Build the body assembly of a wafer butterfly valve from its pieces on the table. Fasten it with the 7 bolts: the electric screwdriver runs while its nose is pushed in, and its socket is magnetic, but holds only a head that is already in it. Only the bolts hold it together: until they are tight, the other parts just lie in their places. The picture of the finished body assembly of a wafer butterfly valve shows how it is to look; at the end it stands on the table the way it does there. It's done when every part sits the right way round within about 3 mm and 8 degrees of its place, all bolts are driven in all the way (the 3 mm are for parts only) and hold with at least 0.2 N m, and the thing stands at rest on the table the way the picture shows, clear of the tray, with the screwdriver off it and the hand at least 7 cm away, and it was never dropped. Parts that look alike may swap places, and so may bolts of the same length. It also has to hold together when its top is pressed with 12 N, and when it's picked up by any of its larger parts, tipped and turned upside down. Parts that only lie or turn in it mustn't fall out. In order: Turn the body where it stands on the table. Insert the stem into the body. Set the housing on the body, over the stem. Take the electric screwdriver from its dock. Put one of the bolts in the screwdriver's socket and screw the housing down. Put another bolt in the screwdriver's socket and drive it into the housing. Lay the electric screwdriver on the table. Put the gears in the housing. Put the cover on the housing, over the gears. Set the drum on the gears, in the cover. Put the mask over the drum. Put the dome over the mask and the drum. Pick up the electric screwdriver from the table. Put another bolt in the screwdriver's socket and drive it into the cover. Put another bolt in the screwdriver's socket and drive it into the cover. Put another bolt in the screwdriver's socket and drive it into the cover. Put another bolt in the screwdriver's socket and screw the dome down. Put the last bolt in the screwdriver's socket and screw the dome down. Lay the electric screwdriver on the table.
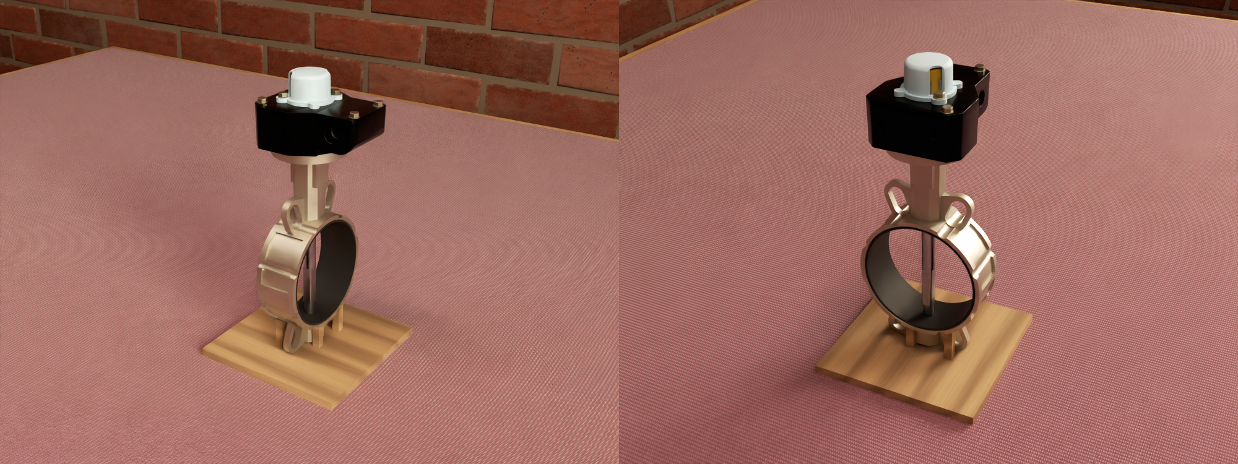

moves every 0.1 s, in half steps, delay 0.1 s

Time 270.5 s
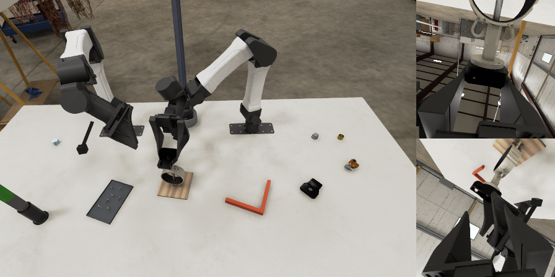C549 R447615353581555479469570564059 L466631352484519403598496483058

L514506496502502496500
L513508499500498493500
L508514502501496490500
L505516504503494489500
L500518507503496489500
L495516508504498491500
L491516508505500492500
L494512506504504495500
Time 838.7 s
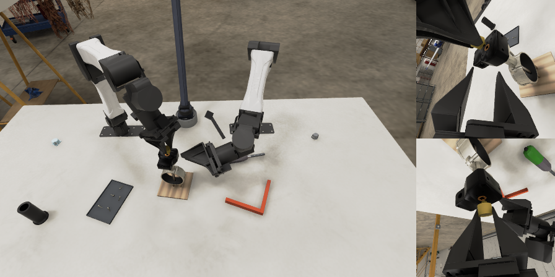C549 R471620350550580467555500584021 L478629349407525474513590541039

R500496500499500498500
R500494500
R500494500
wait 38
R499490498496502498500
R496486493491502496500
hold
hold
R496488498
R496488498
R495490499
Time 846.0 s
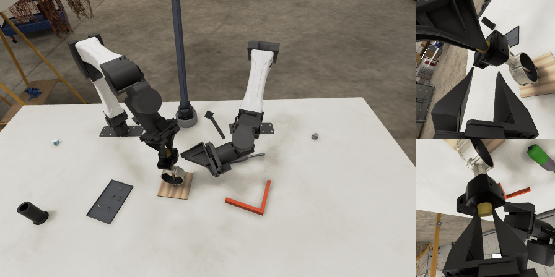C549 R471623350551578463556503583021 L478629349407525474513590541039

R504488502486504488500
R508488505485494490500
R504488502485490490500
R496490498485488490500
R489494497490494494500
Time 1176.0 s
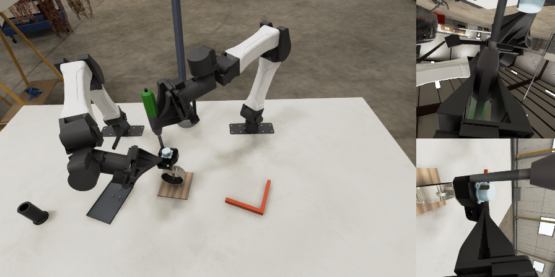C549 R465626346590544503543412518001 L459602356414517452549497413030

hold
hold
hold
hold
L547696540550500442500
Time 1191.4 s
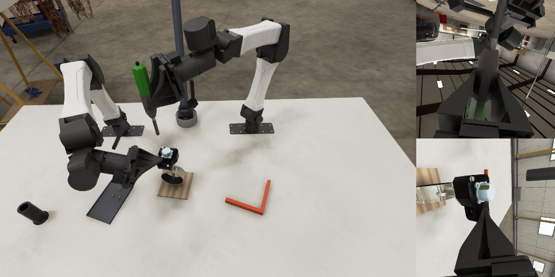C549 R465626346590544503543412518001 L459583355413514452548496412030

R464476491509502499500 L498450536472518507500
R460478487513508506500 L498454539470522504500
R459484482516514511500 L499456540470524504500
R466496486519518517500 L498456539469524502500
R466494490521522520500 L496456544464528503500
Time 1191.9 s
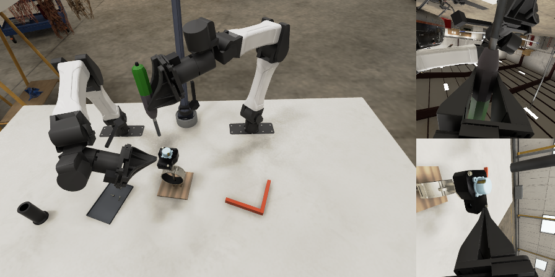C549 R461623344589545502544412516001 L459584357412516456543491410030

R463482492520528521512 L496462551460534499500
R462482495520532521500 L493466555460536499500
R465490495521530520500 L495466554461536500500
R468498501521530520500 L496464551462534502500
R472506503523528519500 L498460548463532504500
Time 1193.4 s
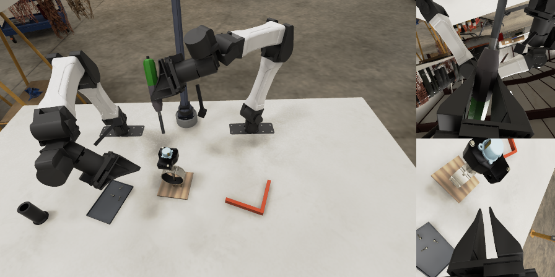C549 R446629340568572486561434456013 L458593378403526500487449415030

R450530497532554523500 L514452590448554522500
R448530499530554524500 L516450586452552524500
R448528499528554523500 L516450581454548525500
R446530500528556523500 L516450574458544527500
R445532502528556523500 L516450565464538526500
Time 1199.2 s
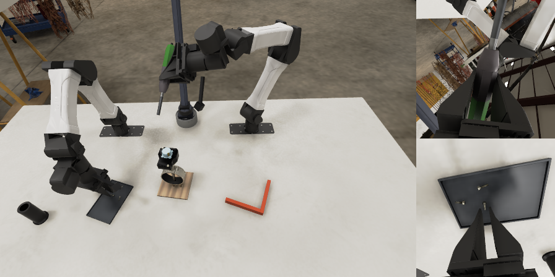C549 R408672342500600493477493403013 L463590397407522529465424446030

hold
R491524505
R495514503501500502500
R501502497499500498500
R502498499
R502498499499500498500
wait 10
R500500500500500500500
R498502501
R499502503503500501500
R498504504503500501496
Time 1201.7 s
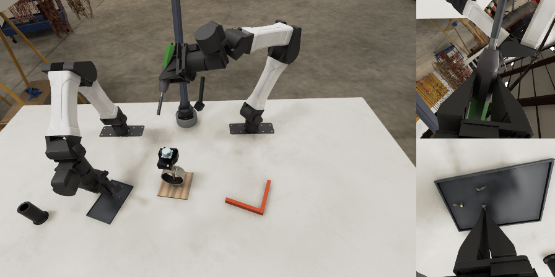C549 R409674341500600493477493403002 L463590397407522529465424446030

hold
R498502504503500501504
hold
hold
hold
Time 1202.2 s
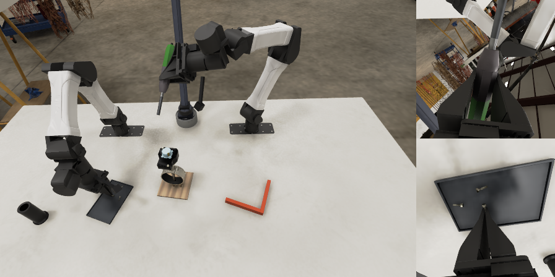C549 R409674341500600493477493403002 L463590397407522529465424446030

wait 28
R499500503
R500480500500500500500
R502454499497500499500
R516430500497494495500
R532410499496486489500
R550398498490478480500
R568400504489468474500
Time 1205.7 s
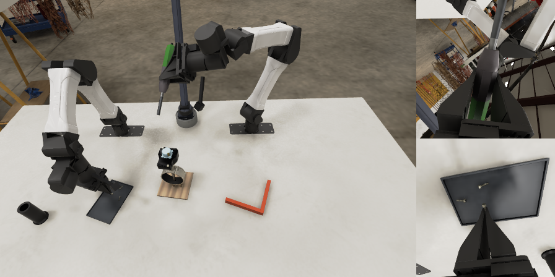C549 R410668341501600493478493403002 L463590397407522529465424446030

R579410516490460468500
R586420523492454463500
R588424527491452461500
R588424527488450461500
R586424528485450460500
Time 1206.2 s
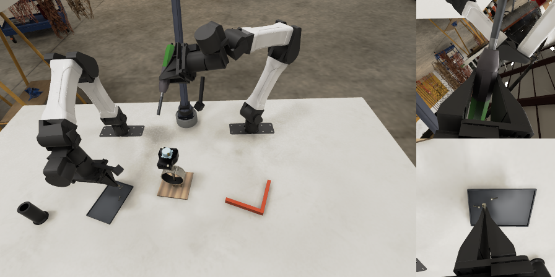C549 R420657343518598491495492400002 L463590397407522529465424446030

R585424529484450461500
R581422531483450459500
R580422532483450459500
R577422535481450460500
R575420539480450458500
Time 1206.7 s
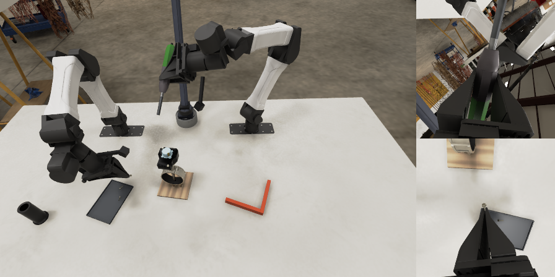C549 R432649347539592493518485403002 L463590397407522529465424446030

R571420541480452458500
R568420543478452459500
R565418543477452458500
R562416545474452457500
R559412548474454457500
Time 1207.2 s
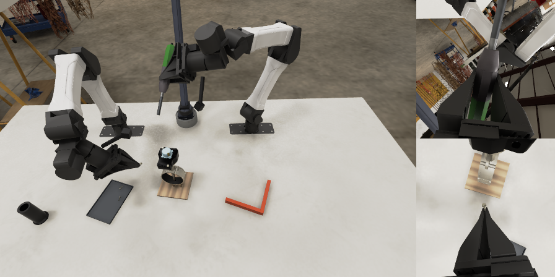C549 R443641353557582498536473411002 L463590397407522529465424446030

R556412551473454455500
R552410553473456455500
R549408555473456455500
R547408558475456454500
R544406562474458453500
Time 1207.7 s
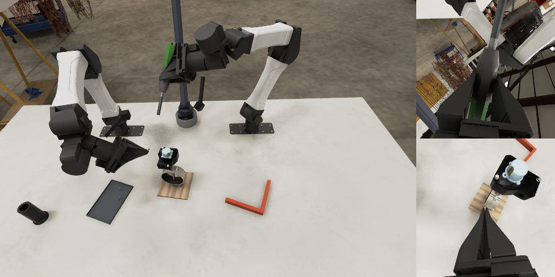C549 R451631360572569505547456424002 L463590397407522529465424446030

R541406564475460454500
R537408566477464458500
R531420568483472464500
R524434567493478472500
R518442561499486479500
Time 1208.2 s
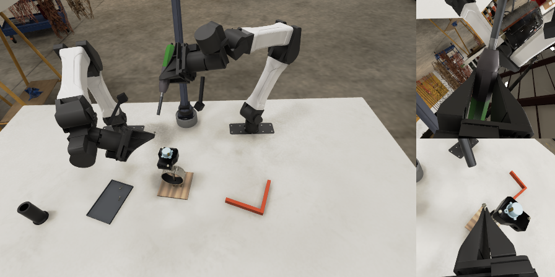C549 R457621369583554513550439438002 L463590397407522529465424446030

R513452553506494487500
R509462546507496491500
R506470538506498494500
R505476532
R504482526
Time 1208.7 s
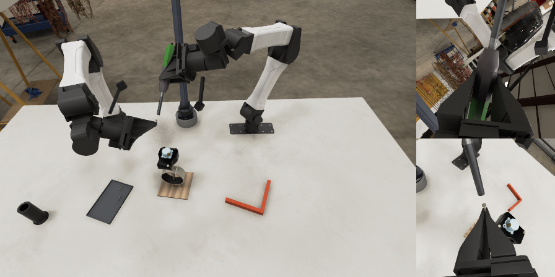C549 R459614374585550515548435442002 L463590397407522529465424446030

R502490515502498496500
R500496504501500497500
R501498502499500498500
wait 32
R502498503501498497500
R501498506504496495500
R503496505508494493500
R505492504507492491500
R505490501506492490500
R505488501506492490500
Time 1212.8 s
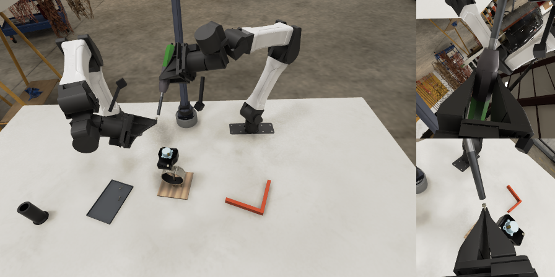C549 R459613375586549515548434442002 L463590397407522529465424446030

R505486501503492489500
R505484504502492487500
R505486504504490488500
R505488504504490488500
R505488504506492490500
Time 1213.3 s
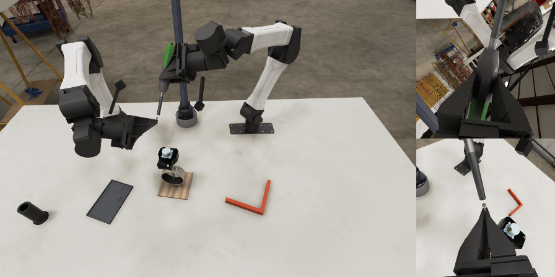C549 R459614376587546520548435442002 L463590397407522529465424446030

R509486507506492490500
R509480511
R508468516
R506464518502498492500
R506462518
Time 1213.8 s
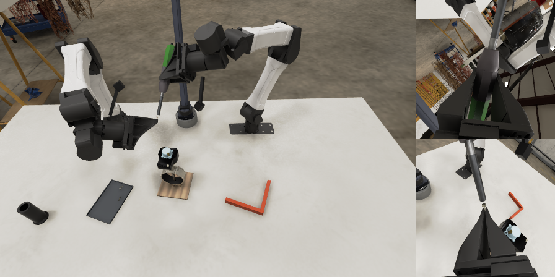C549 R459613376587543523548435441002 L463590397407522529465424446030

R505464516499498491500
R504462519
R504464519499496491500
hold
R505468516499496491500
hold
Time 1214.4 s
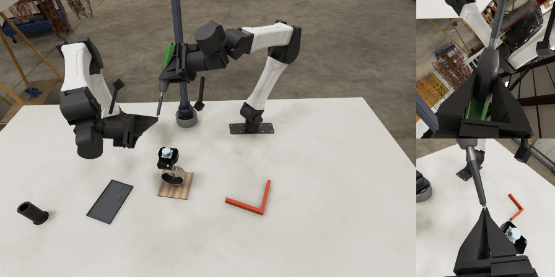C549 R460612377587542524548435440002 L462590397407522529465423446030

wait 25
R504468514
hold
hold
hold
hold
hold
hold
R504474511 L497450502487504517500
R503484505497498495500 L498454497487500517500
R504488507 L497460490488498514500
R506484515501496495500 L496466486488496512500
R506482522503496493500 L497470483490494511500
R507480524
R506482522
R507486519501498497500
R506488518500502500500
R505490516498504504500
R505488516495508508500
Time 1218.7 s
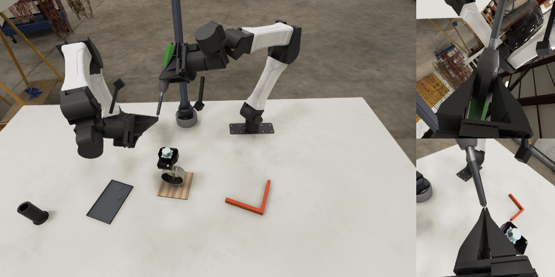C549 R460612377587543523548435440002 L463590396407522529465423446030

R503486517493508509500
R503484517493510509500
R504482519494508506500
R502482520496506505500
R503482521
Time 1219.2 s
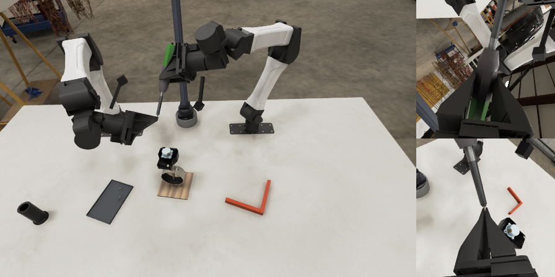C549 R460611377586549515548435441002 L463590397407522529465423446030

R504480523501500497500 L497472483490494511500
R506476526503496493500 L497478479491492508500
R507472531504494491500 L496482474490490506500
R508470533504494488500 L495486473491488505500
R506468534 L494488471491486505500
L494488471493482509500
L494486471496480512500
R506468534504492488500 L494486471499476517500
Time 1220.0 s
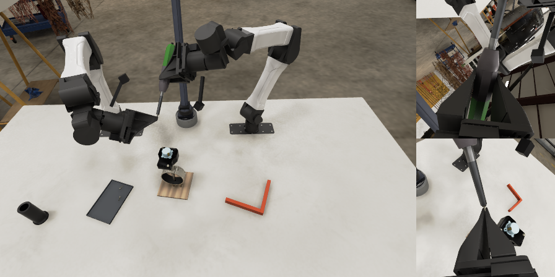C549 R460611377585551513548435441002 L463590396407522529465423446030

L495486473498474520500
L494486471499470522500
L494484471502468522500
L496484470505468525500
L498482469506466526500
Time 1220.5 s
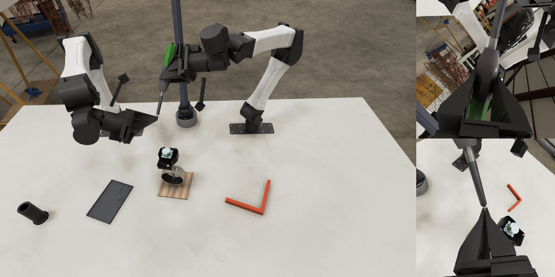C549 R460611377585551513548435441002 L463590397404515523474422443030

L499482470507466528500
L500482472507466528500
L501484471509466527500
L503484470509466527500
L504484472509466527500
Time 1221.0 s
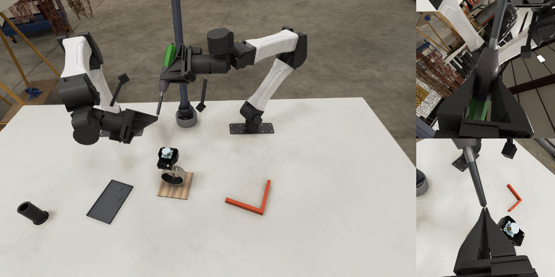C549 R460611377585551513548435441002 L463590397401504514489422438030

L504484472511468526500
L507486473511468526500
L508486474510470524500
L509486476509472523500
R504472530504494488500 L510482478506476522500
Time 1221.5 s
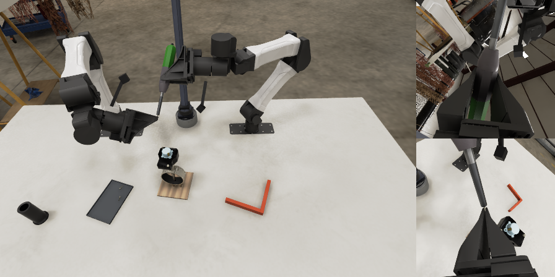C549 R460611377585551513548435441002 L463590396400493503503425434030

R504478526502496492500 L511470484504482523500
R502486520501496495500 L513458490500488523500
R501492513499498498500 L514444496497494525500
R502496511497500499500 L514438501495496526500
R501496509 L514438501
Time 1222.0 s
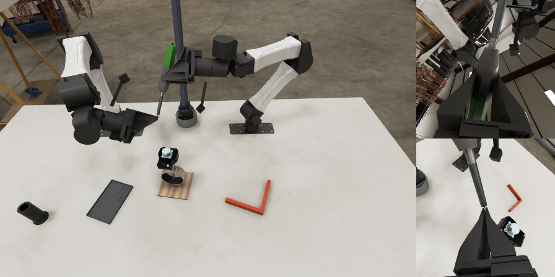C549 R460611377585551513548435441002 L463589396401487498511427433030

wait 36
R503492512501498497500 L512446497492496521500
R504482514503496493500 L511454491493494516500
R504476519504496491500 L510464485493492511500
R506470522506494487500 L508474481495490508500
R505466525 L507480480497488507500
R506464526508492486500 L506486478498488504500
R507462528 L506488478500486507500
L508488479502484511500
L509488480504480514500
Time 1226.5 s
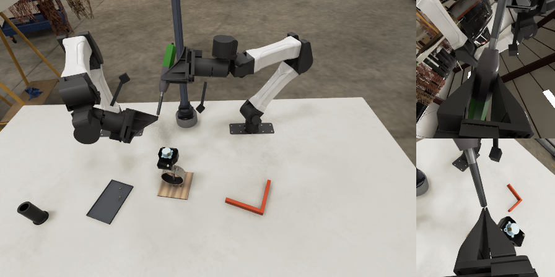C549 R460611377585551513548435441002 L463589396401487498511427432030

L511488479506476518500
L513488478506474522500
L513486476510472524500
L514484477511470526500
L516484476512468528500
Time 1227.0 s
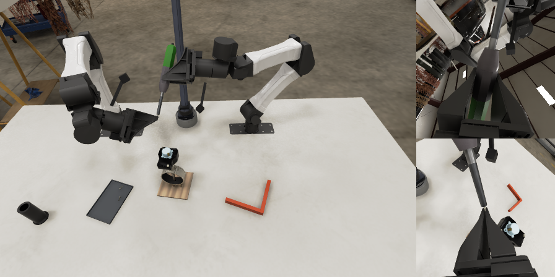C549 R460611377585551513548435441002 L463589396402482493518429432030

L514488477512468528500
L512494474514468527500
R506462526507492484500 L512498474514468527500
L512498474513468525500
L514498473513466525500
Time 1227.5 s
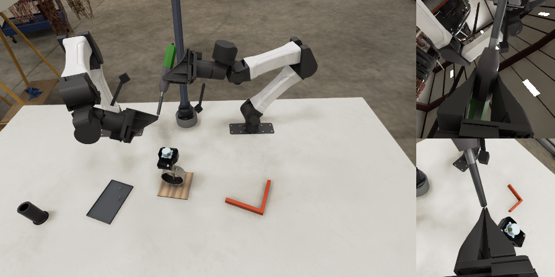C549 R460611378585551513548436441001 L463589396405472483532434432030

L514498473512468523500
L515498475512468523500
L516500476511470522500
L516502476510472520500
L516504476509474518500
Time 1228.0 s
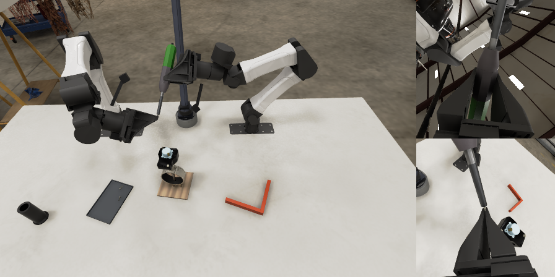C549 R460611378585551513548435441002 L464589396412464471546442433030

R504466523506494487500 L517500481508478516500
R504474519503494489500 L515490486506484518500
R503480512502496492500 L514480492503490517500
R501488506500498496500 L516468495501494521500
R502490503 L518462499498498520500
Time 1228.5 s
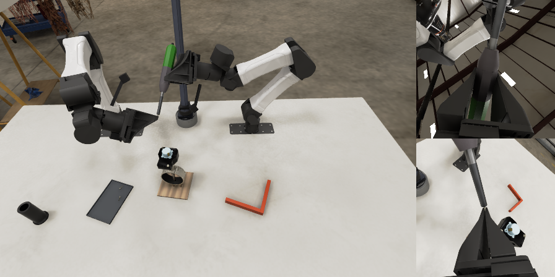C549 R460611378585551513548436441001 L464589395416458465554447435030

L516462500498498520500
hold
R502490503501498497500
hold
hold
hold
hold
hold
L518462499
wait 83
R501492502499500498515
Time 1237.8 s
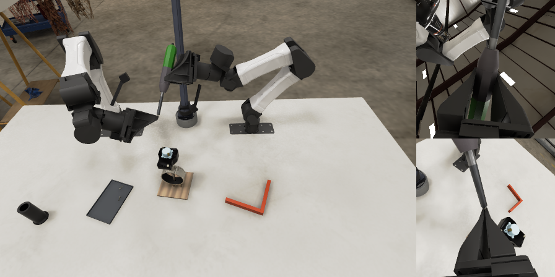C549 R460611378585551513548435441001 L464589395417457464555447435030

R500496500499500498513
R500498500498500501500
hold
R493498492499500498500
R480496482498500497500
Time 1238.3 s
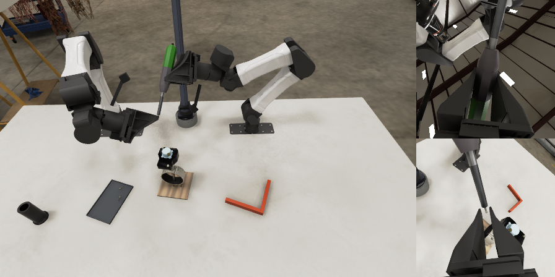C549 R460611378585552513548435441014 L464589395417457464555448435030

R467498473
R459504462
R459506459499500498500
R466506467
R474504476
